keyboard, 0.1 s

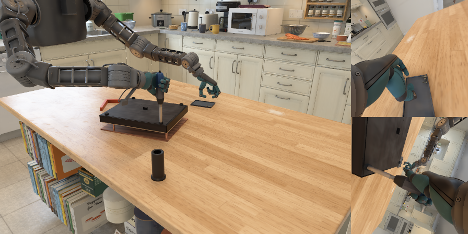R -7 320 1028, 95 32 -2, 1 4 100, 0, tips 65 96 78, 21 33 76, 5 29 62, -11 31 64. L 174 488 1432, -1 99 -14, -100 0 7, 16, tips 17 -25 106, 17 -68 108, 7 -44 74, -10 -40 66. Base. Camera 521, 0 38 92, 100 1 0

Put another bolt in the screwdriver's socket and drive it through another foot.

R> a1 r4
